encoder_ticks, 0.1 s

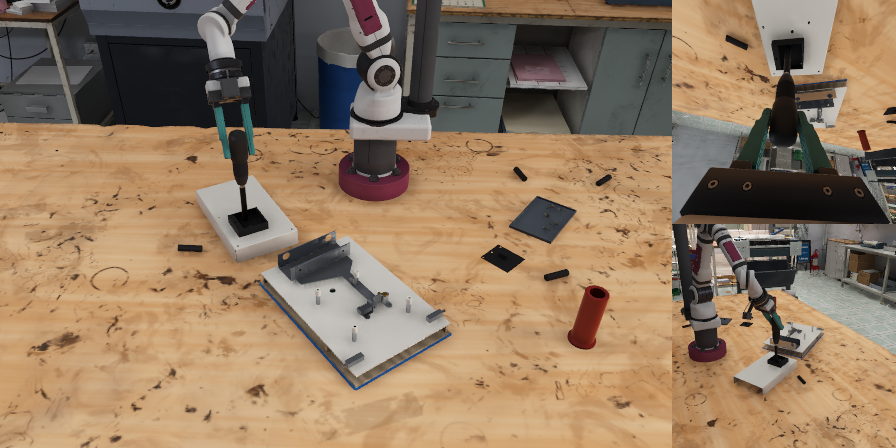R joints 73 15 117 23 69 -138, 225 -273 209, 54 19 -82, -34 94 0, 37. Camera 1276 -46 815, -80 -3 -60, -4 100 0
2883,2214,3380,2311,2829,476,37

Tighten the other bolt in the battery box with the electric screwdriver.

2882,2221,3382,2317,2823,472,27
